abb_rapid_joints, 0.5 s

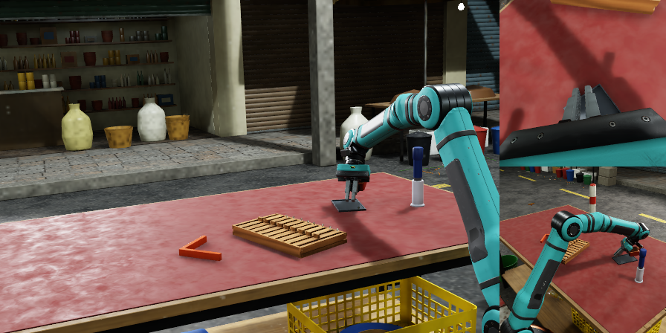R joints 16 27 84 22 100 34, 787 -118 47, -39 50 -77, 79 61 0, 10. Base. Camera -666 1140 532, 85 -50 -19, -52 -85 -5
MoveAbsJ [15.8,27.4,84.4,22.4,100.2,33.9], vmax, fine, tool0;
g_MoveTo 10.1;
Set_base [0.0,0.0,0.0];

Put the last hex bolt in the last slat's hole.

MoveAbsJ [17.7,30.1,82.5,19.4,103.0,27.9], vmax, fine, tool0;
Set_base [0.0,-0.2,0.0];
